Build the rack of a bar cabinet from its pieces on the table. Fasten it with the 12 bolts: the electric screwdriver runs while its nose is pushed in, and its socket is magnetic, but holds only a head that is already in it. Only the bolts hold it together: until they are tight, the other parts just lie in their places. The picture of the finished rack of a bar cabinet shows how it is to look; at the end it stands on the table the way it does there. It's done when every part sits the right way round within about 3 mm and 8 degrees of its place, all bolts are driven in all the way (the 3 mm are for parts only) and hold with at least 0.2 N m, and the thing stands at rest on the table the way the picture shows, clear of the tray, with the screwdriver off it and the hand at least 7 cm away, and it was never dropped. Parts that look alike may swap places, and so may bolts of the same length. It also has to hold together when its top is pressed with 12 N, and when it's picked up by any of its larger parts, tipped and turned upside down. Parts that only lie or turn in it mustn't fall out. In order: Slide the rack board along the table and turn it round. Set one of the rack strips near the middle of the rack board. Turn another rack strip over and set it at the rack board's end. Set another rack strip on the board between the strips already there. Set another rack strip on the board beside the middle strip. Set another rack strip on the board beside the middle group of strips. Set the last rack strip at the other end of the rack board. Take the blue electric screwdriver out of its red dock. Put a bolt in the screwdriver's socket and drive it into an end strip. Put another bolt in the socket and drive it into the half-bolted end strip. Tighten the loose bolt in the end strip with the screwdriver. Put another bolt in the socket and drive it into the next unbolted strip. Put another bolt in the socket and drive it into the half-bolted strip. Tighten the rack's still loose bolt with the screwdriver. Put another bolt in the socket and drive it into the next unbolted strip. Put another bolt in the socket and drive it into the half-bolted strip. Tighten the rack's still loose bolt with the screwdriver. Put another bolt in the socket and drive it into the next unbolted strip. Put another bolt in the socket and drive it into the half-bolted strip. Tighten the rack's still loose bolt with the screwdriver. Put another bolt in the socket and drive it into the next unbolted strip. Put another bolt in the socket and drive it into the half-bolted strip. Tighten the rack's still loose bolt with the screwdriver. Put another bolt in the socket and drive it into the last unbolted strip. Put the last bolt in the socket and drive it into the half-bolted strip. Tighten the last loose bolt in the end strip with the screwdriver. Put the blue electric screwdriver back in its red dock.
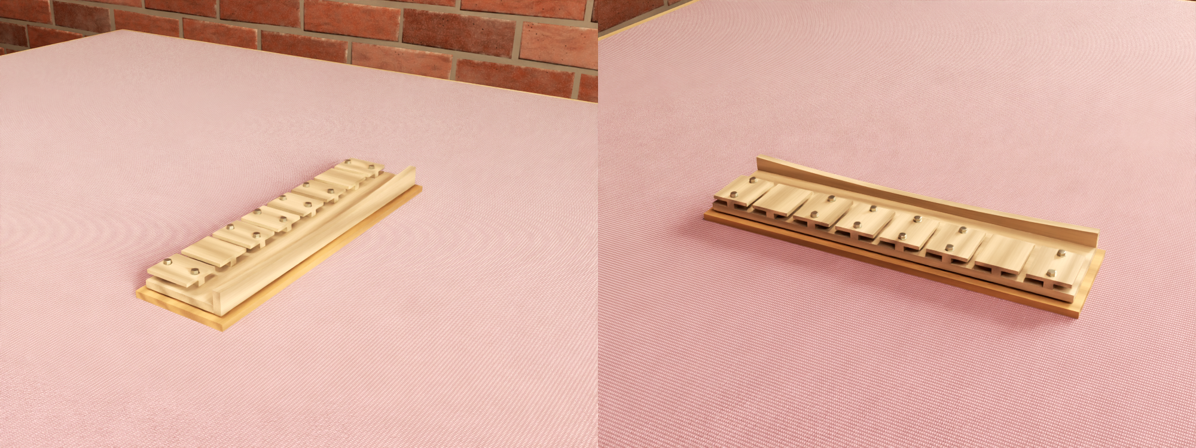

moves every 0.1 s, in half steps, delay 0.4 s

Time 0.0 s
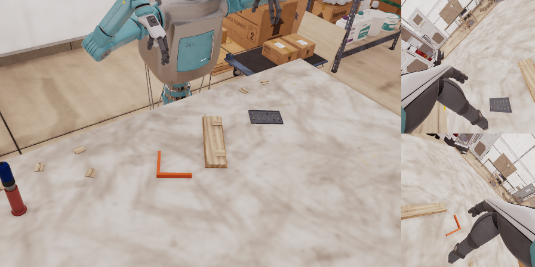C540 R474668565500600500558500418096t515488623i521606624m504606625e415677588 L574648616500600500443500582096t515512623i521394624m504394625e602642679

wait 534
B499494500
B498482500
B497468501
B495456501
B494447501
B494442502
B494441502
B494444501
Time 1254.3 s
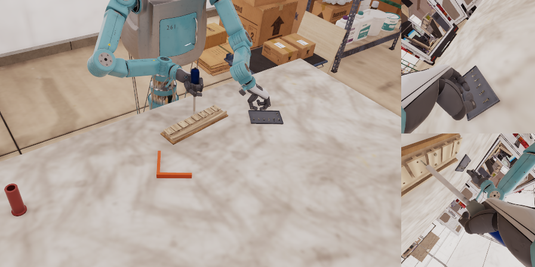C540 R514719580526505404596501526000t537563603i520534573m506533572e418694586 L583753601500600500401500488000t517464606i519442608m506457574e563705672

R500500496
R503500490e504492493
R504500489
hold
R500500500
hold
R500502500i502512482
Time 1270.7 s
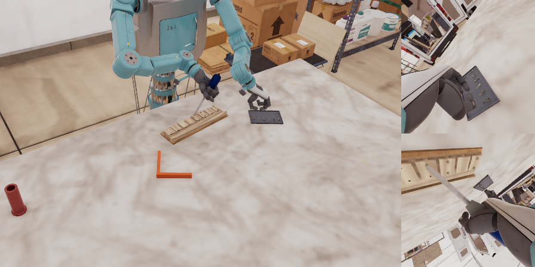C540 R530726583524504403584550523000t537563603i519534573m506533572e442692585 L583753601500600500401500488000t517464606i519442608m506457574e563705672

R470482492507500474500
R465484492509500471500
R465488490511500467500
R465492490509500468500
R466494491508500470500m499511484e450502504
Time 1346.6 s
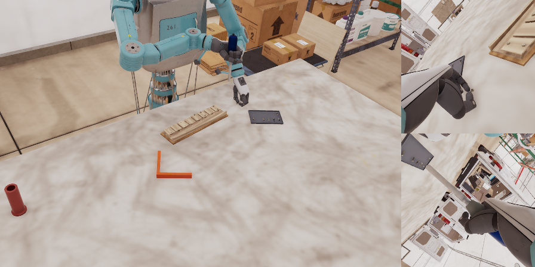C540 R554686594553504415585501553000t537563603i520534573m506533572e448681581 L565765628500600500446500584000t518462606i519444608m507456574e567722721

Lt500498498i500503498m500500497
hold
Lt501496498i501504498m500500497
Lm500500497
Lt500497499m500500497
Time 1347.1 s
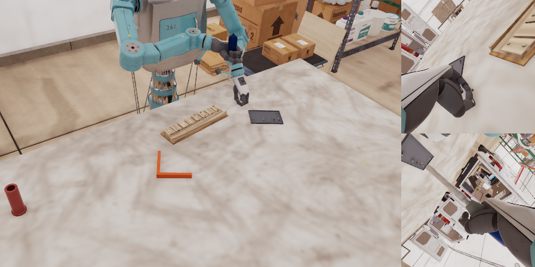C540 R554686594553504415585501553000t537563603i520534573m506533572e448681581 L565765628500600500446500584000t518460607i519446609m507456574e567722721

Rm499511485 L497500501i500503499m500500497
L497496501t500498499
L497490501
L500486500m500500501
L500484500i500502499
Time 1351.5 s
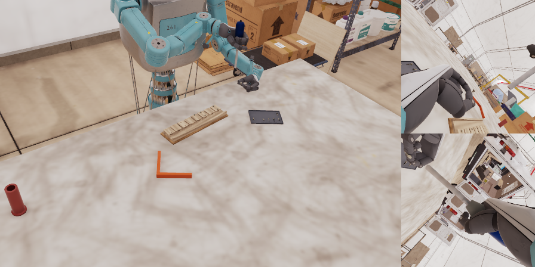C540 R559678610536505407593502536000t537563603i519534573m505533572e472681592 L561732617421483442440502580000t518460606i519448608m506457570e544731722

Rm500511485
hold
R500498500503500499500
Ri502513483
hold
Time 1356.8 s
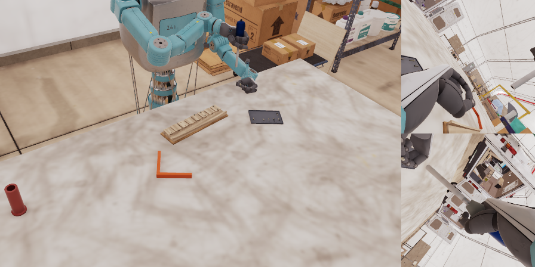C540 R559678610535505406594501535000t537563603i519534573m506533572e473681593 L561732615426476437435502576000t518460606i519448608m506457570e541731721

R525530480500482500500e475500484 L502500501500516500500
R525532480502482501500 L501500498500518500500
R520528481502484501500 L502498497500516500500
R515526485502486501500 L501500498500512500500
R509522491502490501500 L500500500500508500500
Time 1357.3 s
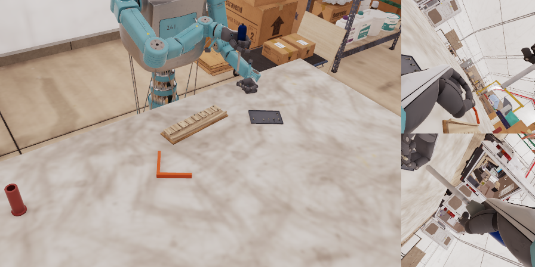C540 R563682608542504409591501542000t537563603i519534573m506533572e470682591 L560732615421476444442502581000t518460606i519448608m506457570e546730720

R505516496i503513483 L500500500501506498500
R503510499
R502508501 L500500500500500500500
hold
R499502502
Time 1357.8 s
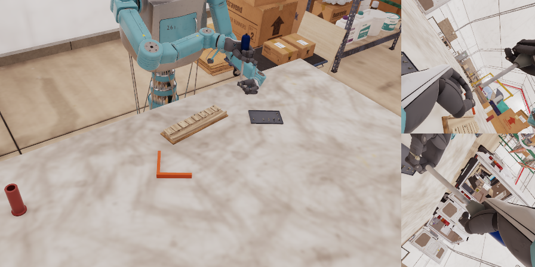C540 R568690604553504416584501553000t537563603i519534573m506533572e464683588 L561732615415475454452502588000t518460606i519448608m506457570e552729716

hold
hold
hold
hold
hold
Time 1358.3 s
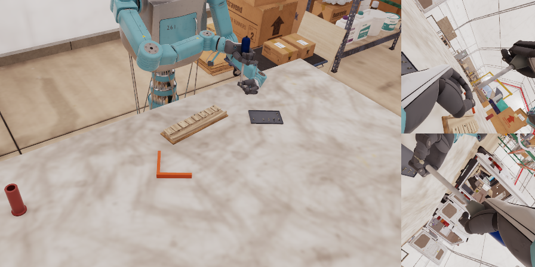C540 R569692604554505416584501554000t537563603i520534573m506533572e464685589 L561732615414476455453502588000t518460606i519448608m506457570e552729716

hold
hold
hold
hold
Ri502513483
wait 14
Rm499511486
Ri503513483
hold
hold
Rm500511485
hold
hold
hold
Rm501511485
hold
hold
hold
hold
Rm500511485
hold
hold
hold
hold
hold
Ri502513483
hold
hold
hold
hold
hold
hold
hold
hold
hold
hold
hold
hold
Rm499511484
hold
hold
hold
Rm500511485
hold
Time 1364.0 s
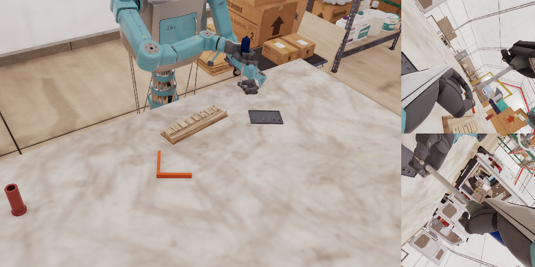C540 R569692604554505416584501554000t537563603i519534573m505533572e464685589 L561732615414476455453502588000t518460606i519448608m506457570e552729716

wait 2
Rm501511485 L499498502
L499496502500496500500
L499494502500494500500
L500492500500494500500
L500492500500496500500
Ri503513483
L500496500
Le506498506
L497496501
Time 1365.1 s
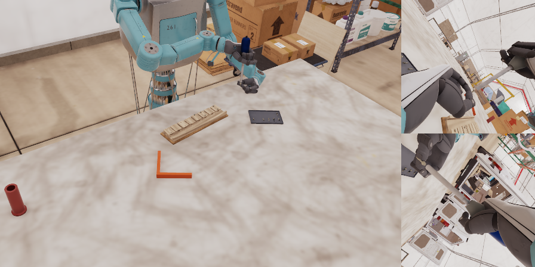C540 R569692604554505416584501554000t537563603i519534573m506533572e464685589 L560731615416476452450502587000t518460606i519448608m506457570e551729717

L499496502
R500498500
L500498500
Rm500511485
L500496500
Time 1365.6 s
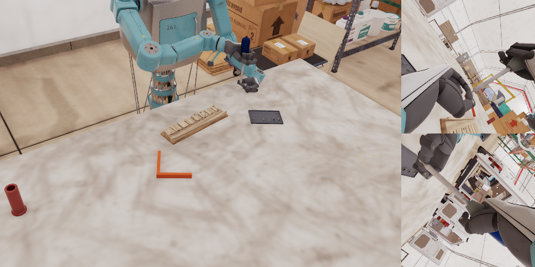C540 R569692604554505416584501554000t537563603i520534573m506533572e464685589 L560730615416476451449502586000t518460606i519448608m506457570e551729719

R500500500500500500500
hold
hold
hold
L500502500
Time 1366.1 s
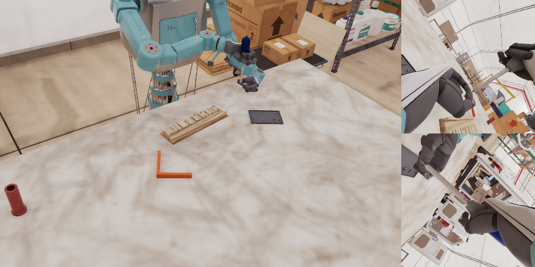C540 R569692604554505416584501554000t537563603i520534573m506533572e464685589 L560729616416476451449502586000t518460606i519448608m506457570e551729719

L500508500
L500512500
L500512500
L500510500
L500508500
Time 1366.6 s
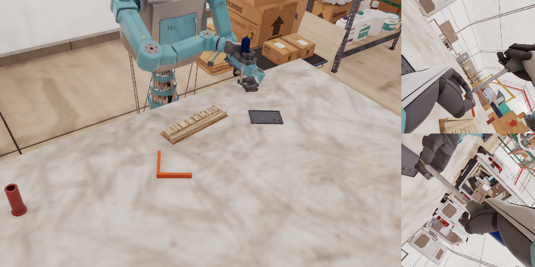C540 R569692604554504416584501554000t537563603i520534573m506533572e464685589 L560729616416476451450502586000t518460606i519448608m506457570e551729719

hold
Rm499511485 L500502500
hold
hold
Rm500511485
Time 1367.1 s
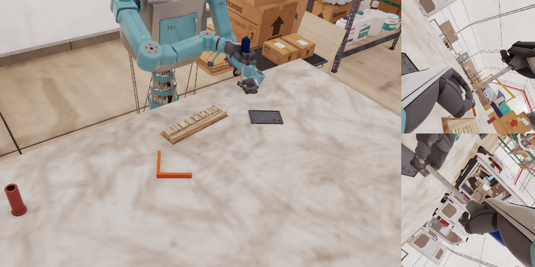C540 R569692604554504416584501554000t537563603i520534573m506533572e464685589 L561732615416476451449502586000t518460606i519448608m506457570e551729718

hold
hold
hold
hold
hold
hold
hold
hold
Ri502513483m501511485
hold
hold
hold
hold
Rm500511485
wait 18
Ri503512482
hold
hold
hold
hold
hold
hold
hold
Rm499511485
hold
hold
Ri502513483m500511485
hold
hold
hold
hold
hold
hold
hold
Rm501511485
hold
hold
hold
hold
hold
hold
Rm500511485
hold
hold
hold
hold
hold
Ri503513483
hold
hold
hold
hold
hold
hold
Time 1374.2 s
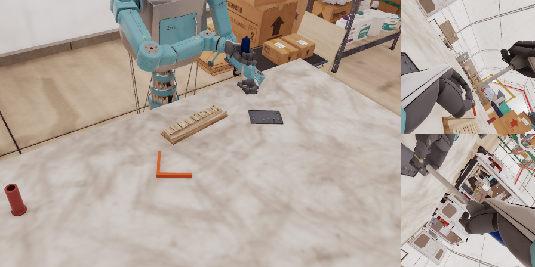C540 R569692604554504416584501554000t537563603i520534573m506533572e464685589 L561732615416476451449502586000t518460606i519448608m506457570e551729718

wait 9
L500496500
L500492500
L500490500500502500500
L500490500
L501492498
L499494497
L498496499
L499496502
hold
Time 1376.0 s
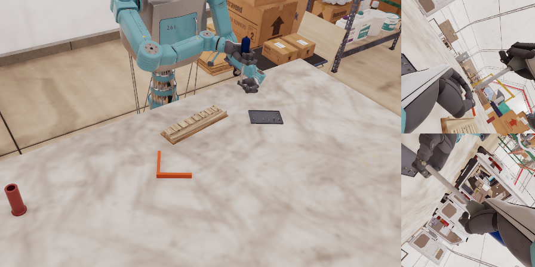C540 R569692604554504416584501554000t537563603i520534573m506533572e464685589 L561730615416476452450502587000t518460606i519448608m506457570e552729718

L500496500
L500496500
Ri502513483
L500498500
L500498500
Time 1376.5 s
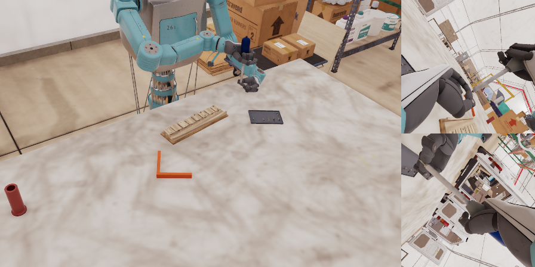C540 R569692604554504416584501554000t537563603i520534573m506533572e464685589 L561729615416476452450502587000t518460606i519448608m506457570e552729718

hold
Rm499511485
hold
L500502500
L500506500
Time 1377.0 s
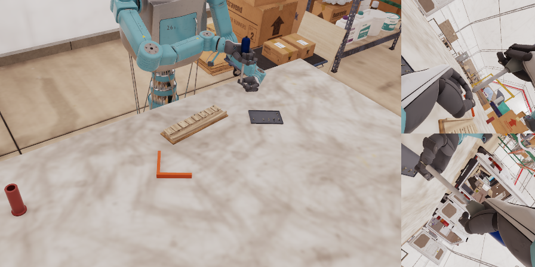C540 R569692604554504416584501554000t537563603i519534573m506533572e464685589 L561728615416476452450502587000t518460606i519448608m506457570e552729718

L500510500
Rm500511486 L499512502
L499512502
L499510502
Rm501511485 L500506500
L500504500
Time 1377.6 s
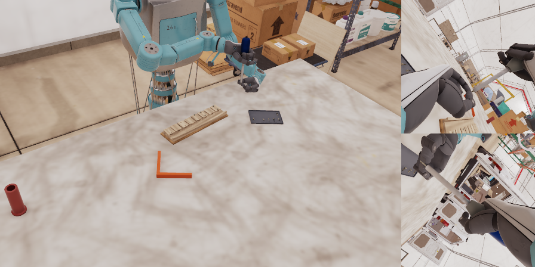C540 R569692604554504416584501554000t537563603i519534573m505533572e464685589 L561730615416476452450502587000t518460606i519448608m506457570e552729718

hold
hold
hold
hold
hold
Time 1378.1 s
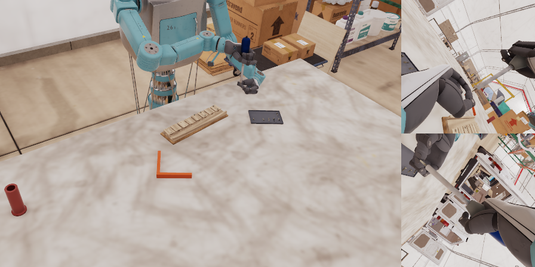C540 R569692604554504416584501554000t537563603i519534573m506533572e464685589 L560732615416476452450502587000t518460606i519448608m506457570e551729717

hold
Rm500511485
hold
hold
Ri503513483
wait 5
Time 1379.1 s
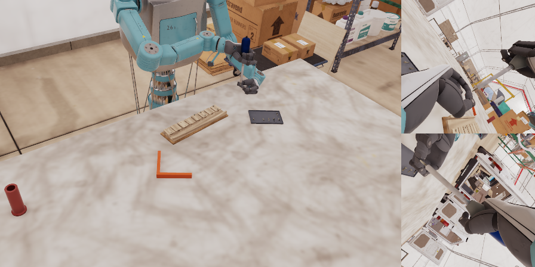C540 R569692604554504416584501554000t537563603i519534573m506533572e464685589 L560732615416476452450502587000t518460606i519448608m506457570e551729717

hold
hold
hold
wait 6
Rm500511484
hold
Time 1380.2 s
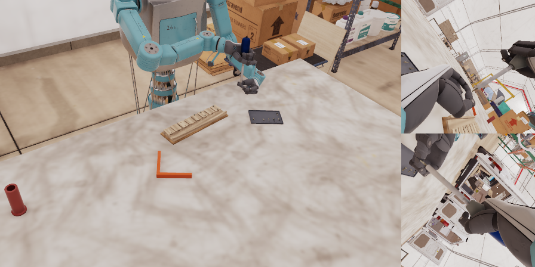C540 R569692604554504416584501554000t537563603i520534573m506533572e464685589 L560732615416476452450502587000t518460606i519448608m506457570e551729717

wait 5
Lt500498499i500502499m500500501
R497496498 L503500502t501493497i501506497m500499500
R493494496 L508502507t501488493i502510493m500499498
R485494490e487490490 L513506510499500497500t502485490i503514490m500500497
R476498485502502501500 L519508511500502496500m500500498
R464502478502506501500 L527508506499506486500t502490493i502509493m500501500
R450508470502512501500 L533508498498508474500t500500498i500499498m500500504
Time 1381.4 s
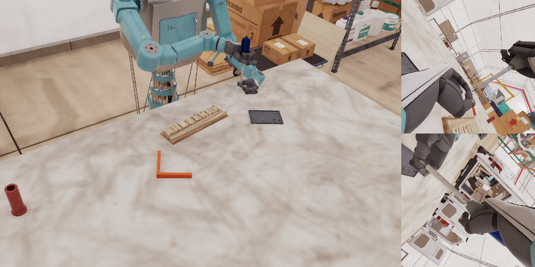C540 R568692604554504416584501554000t537563603i520534573m505533572e464685589 L561732615416476452450502587000t518459606i519448608m507457570e551729717

R436516462500516500500e453510485 L536506488496512461500t500509502i499490501m500500505
R427524459500518500500 L537504479496516450500t500510503i499490501m500500505
R423528457502520501500 L537502475495520443500t500508501
R421530456502520501500i502512482 L536502472496522441500m500500502
R421530456500520500500e438512493 L534502471495522440500
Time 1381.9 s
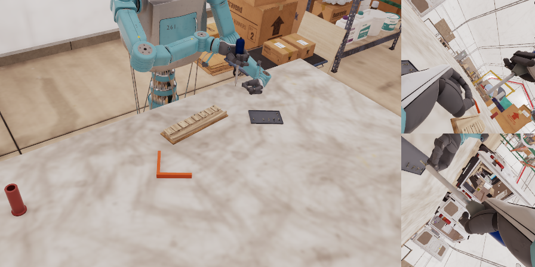C540 R560692599550504414586501550000t537563603i520534573m505533572e457685586 L566734617412485455454508588000t518458605i519449607m507457569e557727715

R422530459500518500500 L531504474495522440500
R429532463502516501500m500511485 L528508474495524440500
R437538465502512501500 L527510476495524440500
R447542468e448506503 L525514475495524440500
R455546473500504500500 L522518478495526440500
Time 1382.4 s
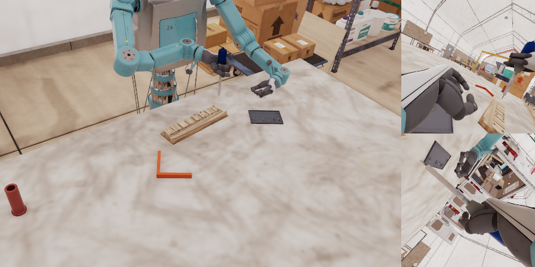C540 R540700587535504406594501535000t537563603i519534573m505533572e441689583 L576737611409529471480529593005t518468606i518439608m507457574e573715700

R465542481 L522520478496526441500
R472538484 L519522478498526442500
R478530490 L519524478498528442500
R485524494 L519524478498528442500
R493516496e497498501 L517524477501526445500
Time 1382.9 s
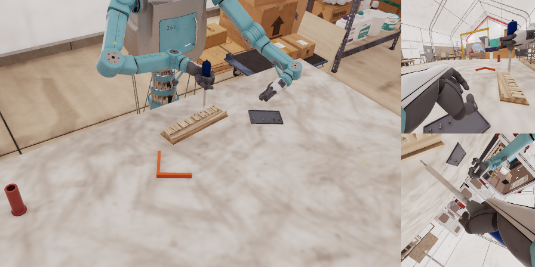C540 R524710578527504404596502527000t537563603i519534573m505533572e425691583 L584742606433573487520535592005t518468606i518439608m507456574e580702687

R500508500 L516522479502524451500
R502504501503500499500i503513483 L511518483502520460500
R500504500 L509512489500514470500
L506508494501508482500
L502504497
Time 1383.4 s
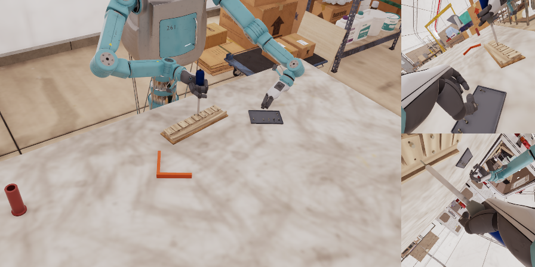C540 R518718575526504404596502527000t537563603i519534573m505533572e420693585 L590750600477597497556516582005t518468606i518439608m507456574e580693677

L501502498501502498500
hold
hold
L499500502
hold
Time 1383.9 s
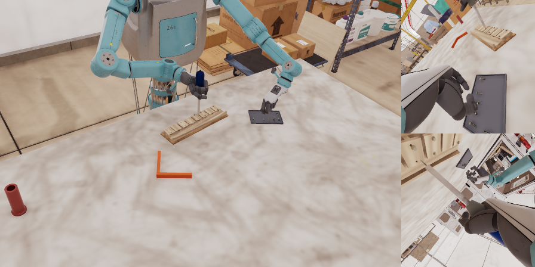C540 R519719575526504404596501527000t537563603i520534573m505533572e420693585 L594753598500600500567500574005t518468606i518439608m507456574e578691673

hold
Ri502513483
hold
hold
hold
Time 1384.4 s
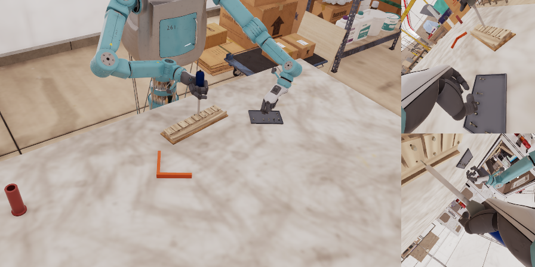C540 R519719575526504404596501527000t537563603i519534573m505533572e420693585 L594753598500600500567500574005t518468606i518439608m507456574e578691673

hold
hold
hold
hold
hold
hold
hold
hold
Ri503513483
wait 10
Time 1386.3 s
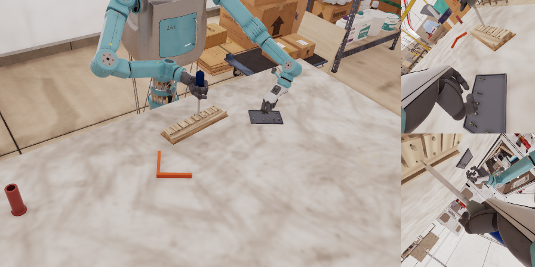C540 R519719575526504404596501527000t537563603i520534573m505533572e420693585 L594753598500600500567500574005t518468606i518439608m507456574e578691673

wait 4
Rm501511486
hold
hold
Ri502513483
hold
Rm500511485
hold
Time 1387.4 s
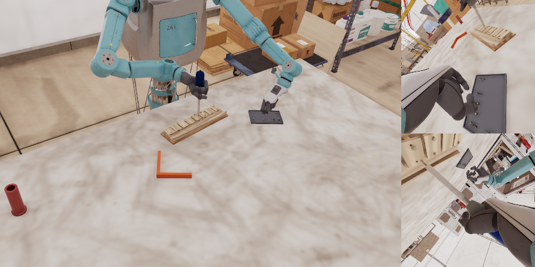C540 R519719575526504404596501527000t537563603i520534573m506533572e420693585 L594753598500600500567500574005t518468606i518439608m507456574e578691673

hold
hold
Rm500511485
hold
hold
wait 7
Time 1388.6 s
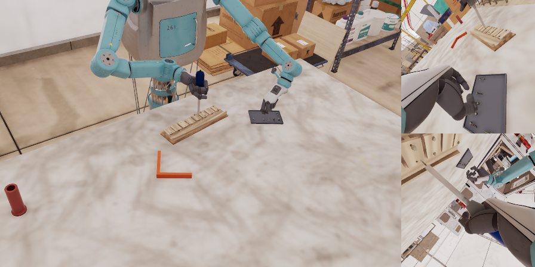C540 R519719575526504404596501527000t537563603i519534573m506533572e420693585 L594753598500600500567500574005t518468606i518439608m507456574e578691673

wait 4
Rm499511485
hold
hold
Rm500511485
hold
hold
Ri503513483
hold
hold
Rm501511485
hold
hold
hold
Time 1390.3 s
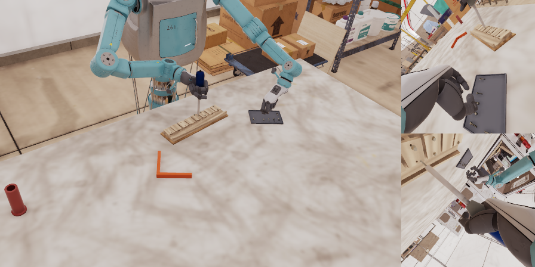C540 R519719575526504404596501527000t537563603i519534573m505533572e420693585 L594753598500600500567500574005t518468606i518439608m507456574e578691673

hold
hold
hold
hold
hold
Rm500511485
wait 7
Rm499511484
hold
hold
hold
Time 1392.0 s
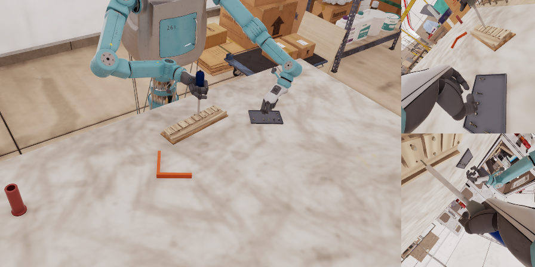C540 R519719575526504404596501527000t537563603i520534573m506533572e420693585 L594753598500600500567500574005t518468606i518439608m507456574e578691673

hold
Rm500511485
hold
hold
hold
hold
Ri502513483m501511485
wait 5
